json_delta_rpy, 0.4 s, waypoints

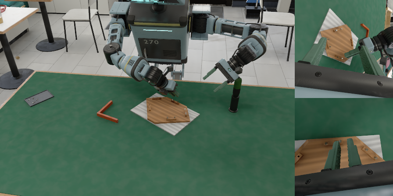R 496 142 851, -39 48 -78, 45 84 30, 15. L 575 317 984, 33 -72 -61, -26 -69 67, 69. Base. Camera 1770 258 1752, -79 -17 -59, -18 98 -4

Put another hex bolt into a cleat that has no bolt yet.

{"right": {"position": {"x": -0.1, "y": 0.1, "z": -0.2}}, "left": {"position": {"x": 0.0, "y": 0.0, "z": 0.4}}, "base": {"forward": 0.0, "left": -6.8, "turn_left": 0.0}}
